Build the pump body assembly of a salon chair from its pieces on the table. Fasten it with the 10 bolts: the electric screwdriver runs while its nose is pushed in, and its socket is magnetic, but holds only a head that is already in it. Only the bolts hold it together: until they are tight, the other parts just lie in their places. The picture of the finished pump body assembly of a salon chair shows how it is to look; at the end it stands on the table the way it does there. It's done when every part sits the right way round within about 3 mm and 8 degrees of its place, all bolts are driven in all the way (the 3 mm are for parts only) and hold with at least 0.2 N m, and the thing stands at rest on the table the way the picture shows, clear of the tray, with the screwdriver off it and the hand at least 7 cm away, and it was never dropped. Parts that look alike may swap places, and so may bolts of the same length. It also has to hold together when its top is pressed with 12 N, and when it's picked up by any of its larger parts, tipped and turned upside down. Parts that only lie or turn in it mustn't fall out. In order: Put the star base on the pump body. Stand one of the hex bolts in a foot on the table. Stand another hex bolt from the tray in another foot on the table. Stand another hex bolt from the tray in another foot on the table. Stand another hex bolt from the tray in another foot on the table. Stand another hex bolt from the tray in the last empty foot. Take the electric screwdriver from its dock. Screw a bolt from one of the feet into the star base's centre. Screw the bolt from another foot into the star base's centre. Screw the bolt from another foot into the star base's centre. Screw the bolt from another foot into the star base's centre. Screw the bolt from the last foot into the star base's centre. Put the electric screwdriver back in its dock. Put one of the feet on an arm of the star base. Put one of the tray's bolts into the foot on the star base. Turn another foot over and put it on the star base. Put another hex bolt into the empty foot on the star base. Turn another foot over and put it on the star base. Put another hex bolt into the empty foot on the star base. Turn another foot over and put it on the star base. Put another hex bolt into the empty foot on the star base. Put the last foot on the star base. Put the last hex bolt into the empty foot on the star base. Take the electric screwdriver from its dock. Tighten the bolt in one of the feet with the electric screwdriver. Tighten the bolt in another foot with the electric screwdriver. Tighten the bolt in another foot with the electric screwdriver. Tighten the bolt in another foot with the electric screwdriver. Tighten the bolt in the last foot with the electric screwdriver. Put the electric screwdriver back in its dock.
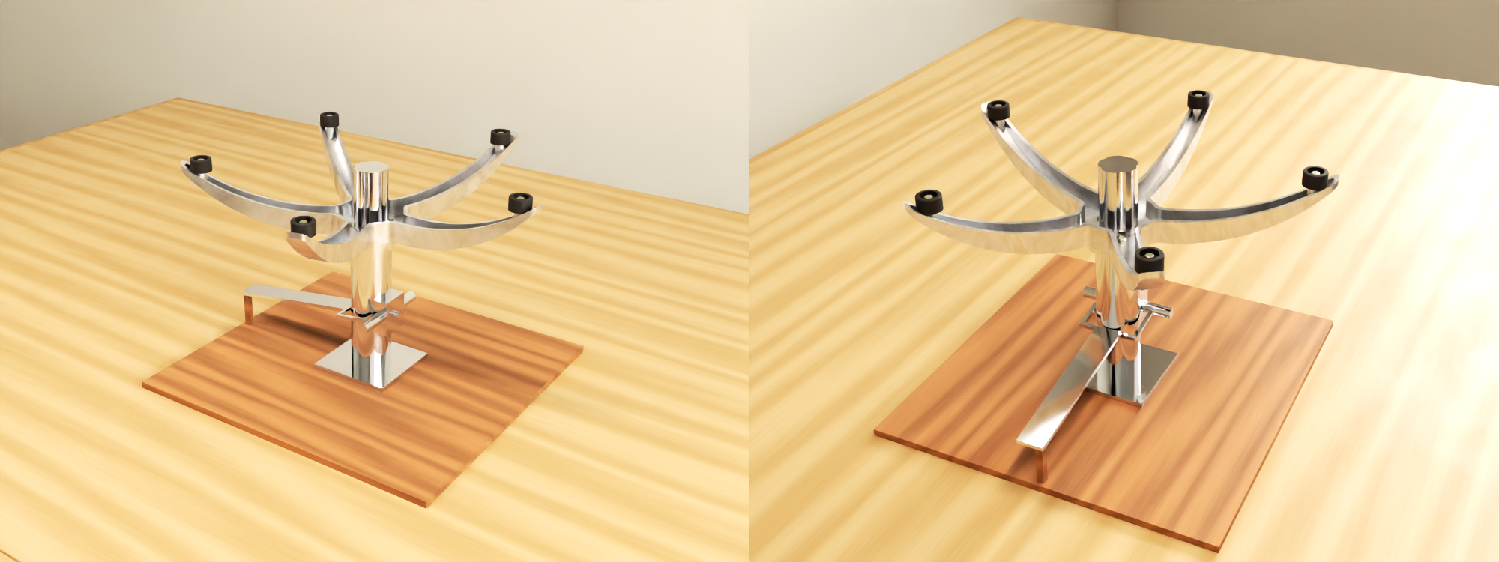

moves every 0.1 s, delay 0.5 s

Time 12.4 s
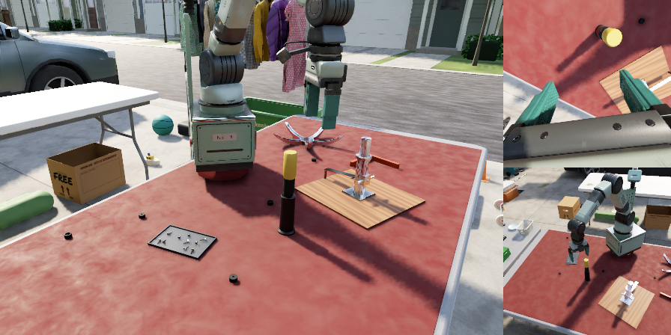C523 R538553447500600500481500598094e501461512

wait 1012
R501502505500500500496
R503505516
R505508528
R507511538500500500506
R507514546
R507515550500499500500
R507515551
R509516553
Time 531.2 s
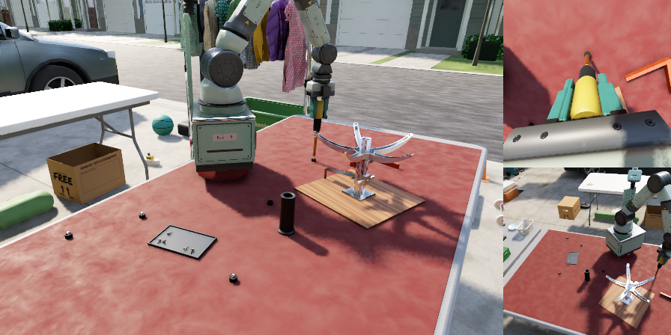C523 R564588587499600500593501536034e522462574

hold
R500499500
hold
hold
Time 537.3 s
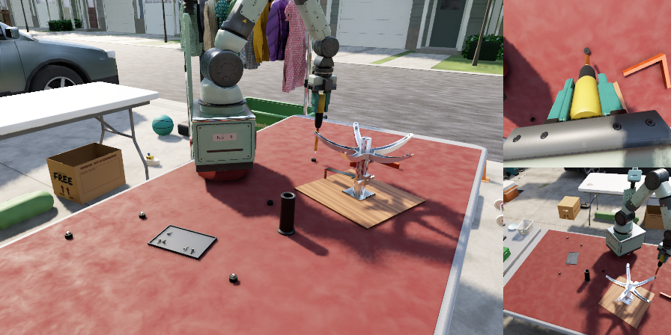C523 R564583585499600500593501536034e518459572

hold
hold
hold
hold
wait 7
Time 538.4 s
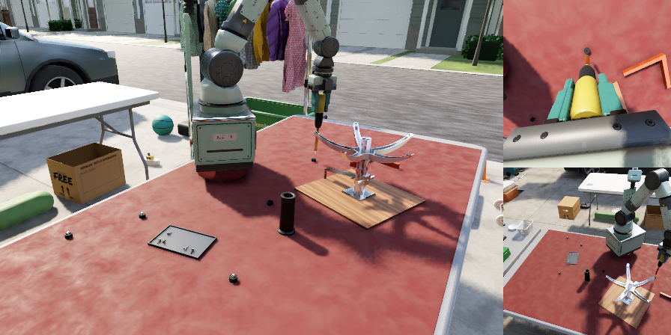C523 R564583585499600500593501536034e518459572

R501494498
R503482494
R505470489500501500500
R507461484
R509457478501501500500
R511456474501502500500
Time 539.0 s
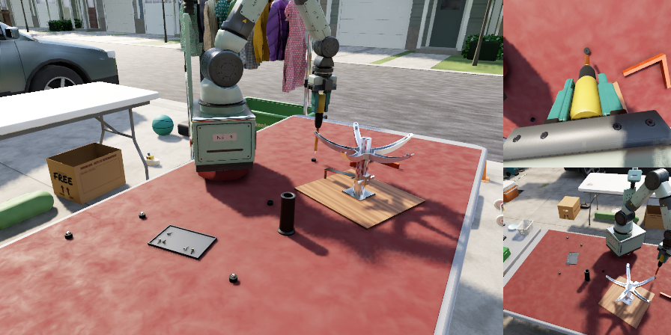C523 R564583585499600500593501536034e518459572

R511457469
R512460466500502500500
R515462463500503500500
R517467462500503500500
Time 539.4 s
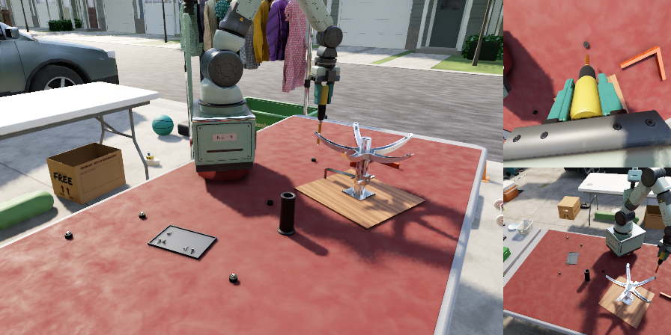C523 R566572581499600500593501535034e511455568

R519469458500503499500
R519474456500503499500
R520478453499503500500
R520482452499503500500
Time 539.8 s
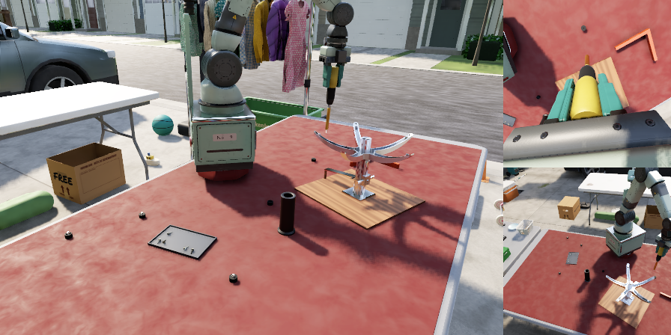C523 R571554569499600501594501533034e504452562

R520486452499504500500
R521490450499504499500
R520496452499504500500
R518503457499504500500
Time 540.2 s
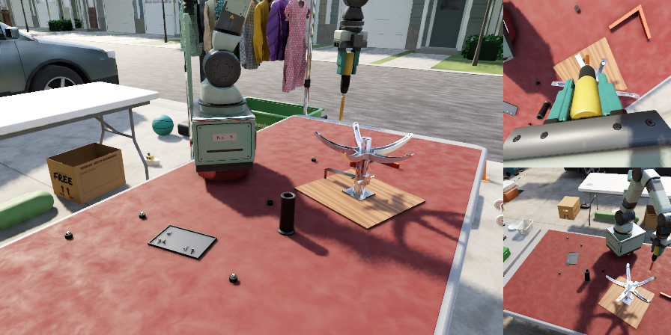C523 R579542552499600501596501529034e504452557

R515511465499503500500
R511517476
R506522486500501500500
R503525494
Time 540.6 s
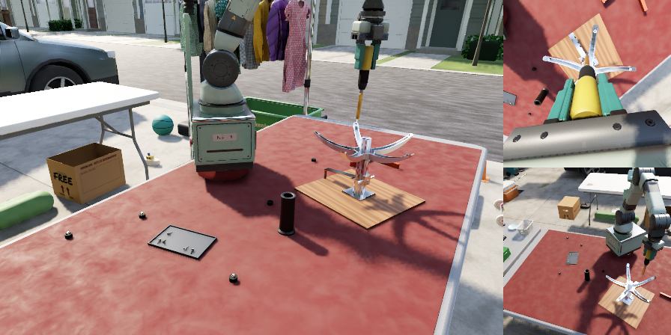C523 R587536532499600500597501524034e512455553

R501526498
R500523501
R500519501
R500513500
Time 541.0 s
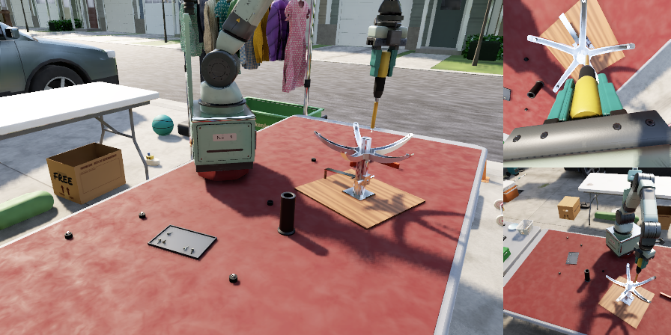C523 R594540517498600499598502520034e522460548

R501507500
R500502500
hold
R500499500
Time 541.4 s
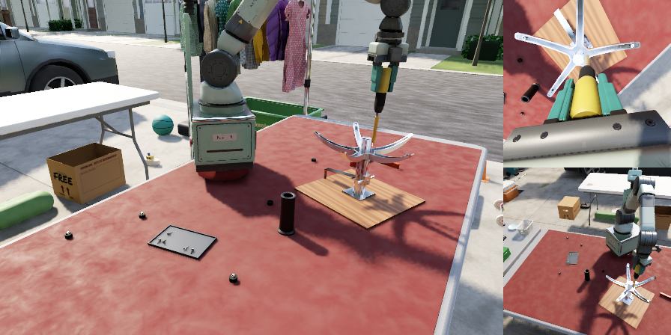C523 R595550516499600499598502519034e526462547

hold
hold
hold
hold
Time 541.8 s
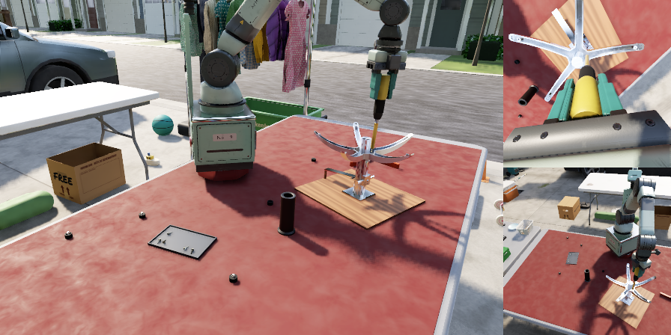C523 R595554516499600500598501519034e527463547

hold
hold
hold
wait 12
R499500500
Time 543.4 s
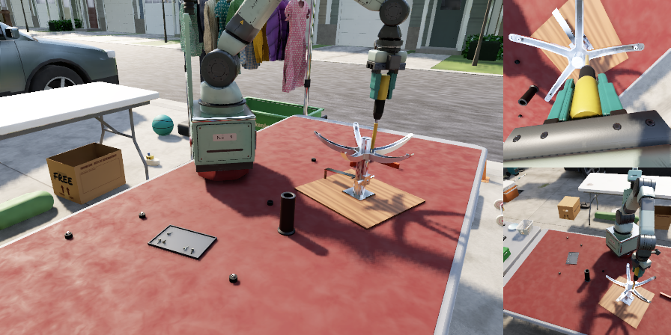C523 R595554516499600499598502519034e527463547

R498500500
R498500500
R498501499
R498501499
R498501500
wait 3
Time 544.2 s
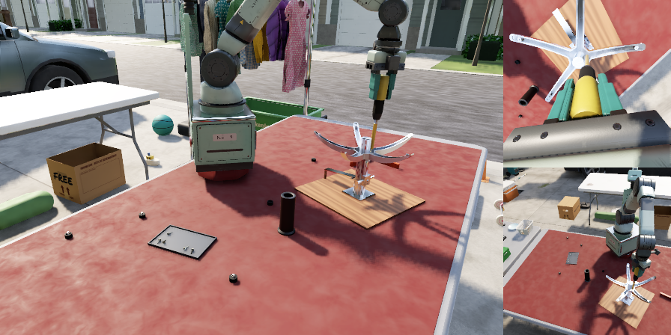C523 R594555516499600500598502519034e527463547

hold
hold
hold
hold
